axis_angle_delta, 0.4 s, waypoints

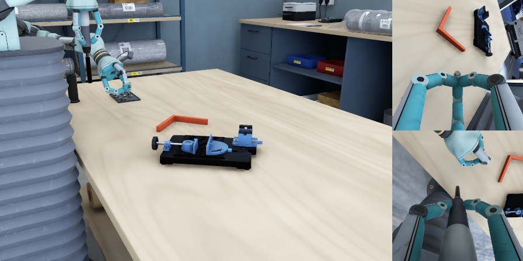R 310 135 290, 1 0 -100, 35 -94 0, 23, tips 0 -19 146, 17 10 146, -16 9 146. L 432 150 107, 25 -77 -59, 12 -58 80, 0, tips 0 8 133, 8 -4 133, -6 -3 132. Base. Camera 49 -1140 438, 43 84 -34, 89 -46 -1

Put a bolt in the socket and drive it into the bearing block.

right position: 10.8 -10.4 1.6; rotation: 0.95 0.32 -0.01 19.7; gripper: 0.8; thumb: 0.1 2.3 -1.3; index: -3.2 -1.9 -2.5; middle: 3.1 -1.7 -2.2
left position: 0.0 -0.1 0.0; thumb: 0.1 -0.9 -0.7; index: -1.1 1.0 -1.1; middle: 0.4 0.3 -0.2
base: 0.0 0.0 0.0
